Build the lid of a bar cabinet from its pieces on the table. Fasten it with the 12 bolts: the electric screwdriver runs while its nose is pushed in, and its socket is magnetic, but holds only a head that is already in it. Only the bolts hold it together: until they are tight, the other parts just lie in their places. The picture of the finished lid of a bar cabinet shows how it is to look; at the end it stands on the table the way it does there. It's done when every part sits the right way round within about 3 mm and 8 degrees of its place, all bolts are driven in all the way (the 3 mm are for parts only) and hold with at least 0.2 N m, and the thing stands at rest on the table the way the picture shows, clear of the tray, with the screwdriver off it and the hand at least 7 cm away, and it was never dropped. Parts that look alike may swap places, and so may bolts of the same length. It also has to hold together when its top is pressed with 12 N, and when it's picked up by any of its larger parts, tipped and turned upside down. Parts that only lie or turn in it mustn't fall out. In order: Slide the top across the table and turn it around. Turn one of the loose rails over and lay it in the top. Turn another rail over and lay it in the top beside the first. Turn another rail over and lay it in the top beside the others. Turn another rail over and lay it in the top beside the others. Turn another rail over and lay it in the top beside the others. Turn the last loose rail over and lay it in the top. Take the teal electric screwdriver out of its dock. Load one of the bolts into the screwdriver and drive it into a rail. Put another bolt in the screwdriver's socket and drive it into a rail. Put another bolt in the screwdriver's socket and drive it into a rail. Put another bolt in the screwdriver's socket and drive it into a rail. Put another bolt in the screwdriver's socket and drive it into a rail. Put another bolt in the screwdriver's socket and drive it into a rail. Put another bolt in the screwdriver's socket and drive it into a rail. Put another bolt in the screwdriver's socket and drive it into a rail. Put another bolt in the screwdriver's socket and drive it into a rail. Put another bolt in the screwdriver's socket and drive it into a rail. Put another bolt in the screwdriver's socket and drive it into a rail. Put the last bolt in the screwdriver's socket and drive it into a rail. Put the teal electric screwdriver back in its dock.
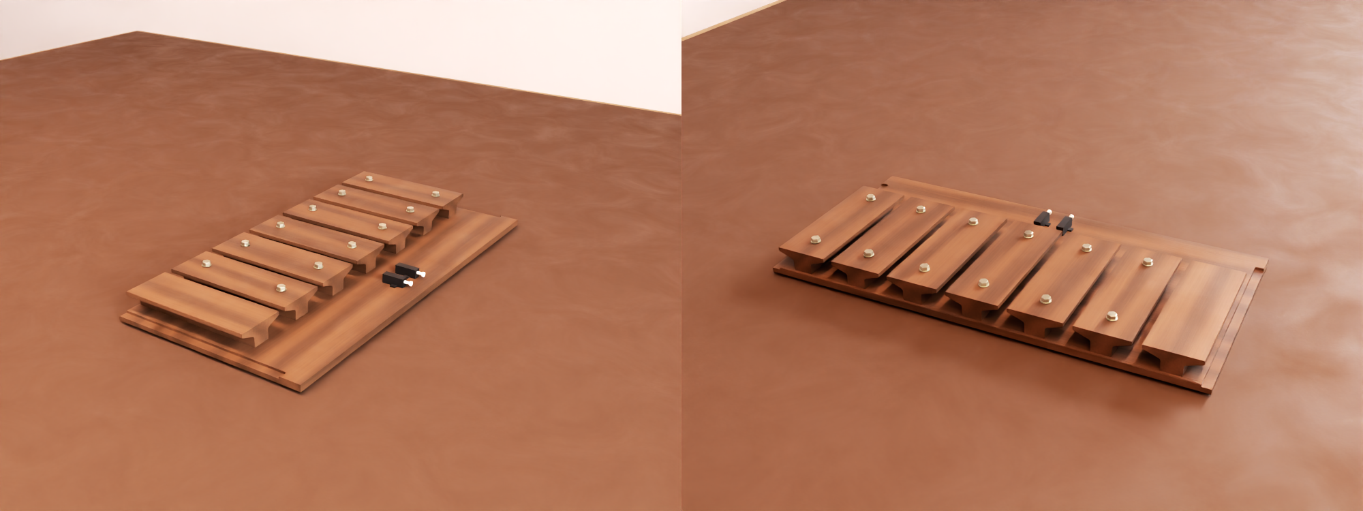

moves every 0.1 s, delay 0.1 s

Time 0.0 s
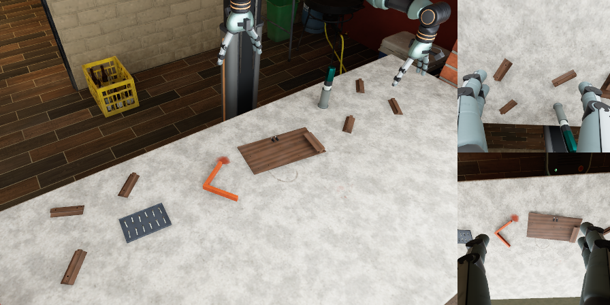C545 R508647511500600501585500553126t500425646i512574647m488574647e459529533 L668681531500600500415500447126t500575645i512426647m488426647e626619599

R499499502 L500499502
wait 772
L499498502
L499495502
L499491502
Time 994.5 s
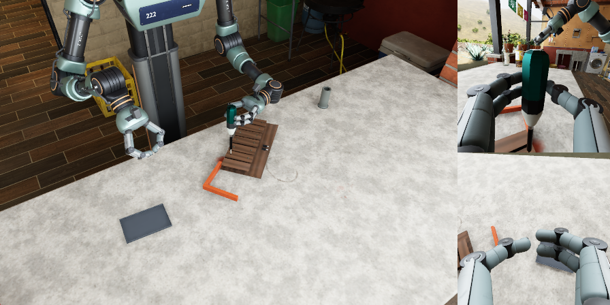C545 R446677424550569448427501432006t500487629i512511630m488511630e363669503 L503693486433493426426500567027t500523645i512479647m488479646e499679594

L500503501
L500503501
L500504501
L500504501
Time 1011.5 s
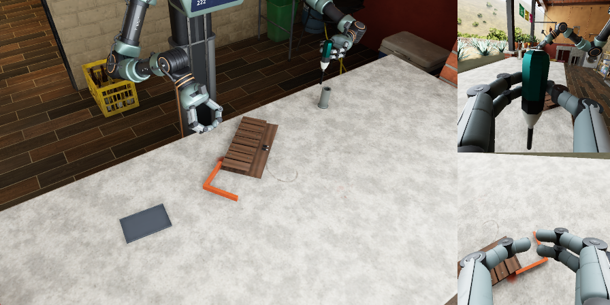C545 R493677454550569448428500431006t500487629i512511630m488511630e408669532 L602674567434499425425499566027t500523645i512479647m488478646e589647664

B500541501
B500529501
B500515500
hold
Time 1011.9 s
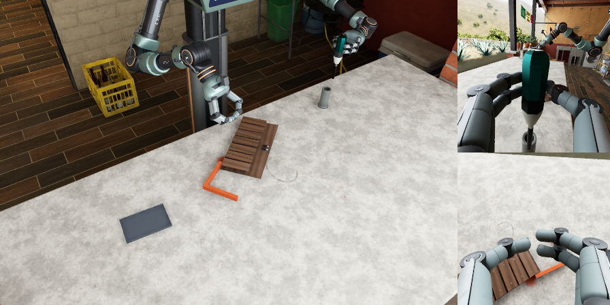C545 R504676461550569448428500431006t500487629i512511630m488511630e418668538 L613674575434499425425499566027t500523645i512479647m488478646e599647671

hold
hold
hold
hold
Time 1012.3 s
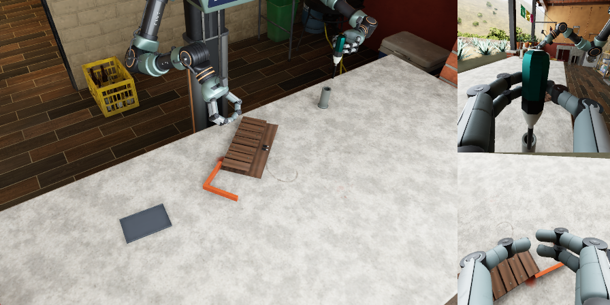C545 R502677460550569448428501431006t500487629i512511630m488511630e419668539 L612674574434499425425499566027t500523645i512479647m488478646e600647672

hold
hold
hold
hold
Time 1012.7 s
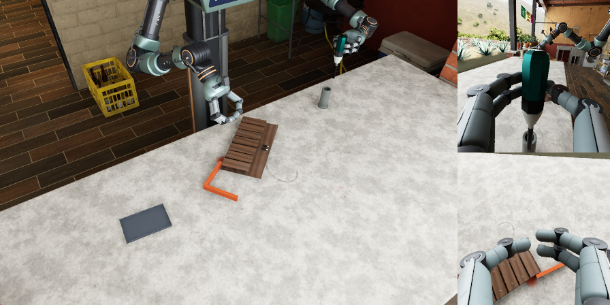C545 R503677461550569448428501431006t500487629i512511630m488511630e420669539 L613674574434499425425499566027t500523645i512479647m488478646e600647672

hold
hold
hold
hold
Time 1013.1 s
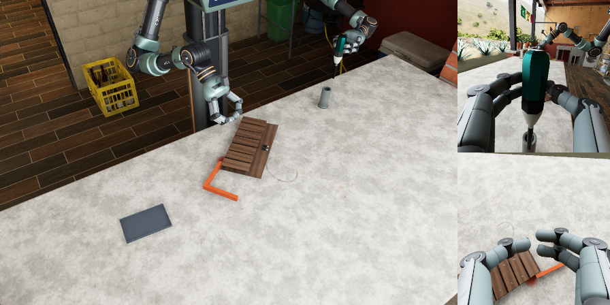C545 R503677461550569448428501431006t500487629i512511630m488511630e419669539 L613674574434499425425499566027t500523645i512479647m488478646e600647672

hold
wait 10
L498498499
L495498497
L491499493
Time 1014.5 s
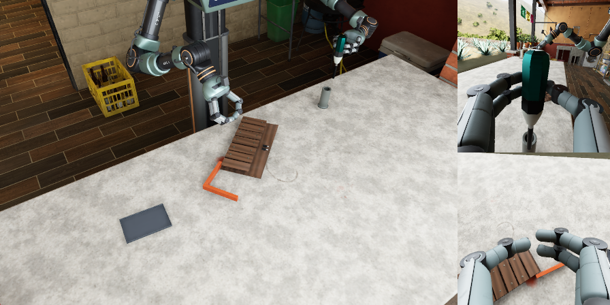C545 R503677461550569448428501431006t500487629i512511630m488511630e419669539 L613674574434499425425499566027t500523645i512479647m488478646e600647672

L487500489
L486505486499500501500
L488514487
L492523490
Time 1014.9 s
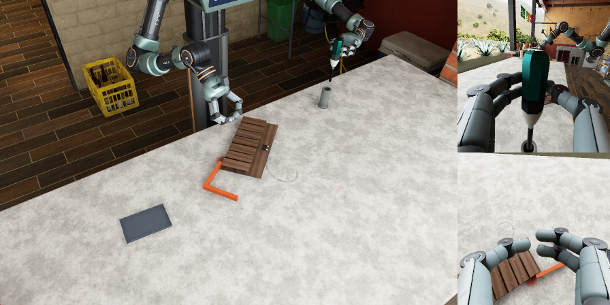C545 R503677461550569448428501431006t500487629i512511630m488511630e419669539 L608676569434498425425499566027t500523645i512479647m488478646e597651670

L496529496
L499532500
L499533502
L499530502
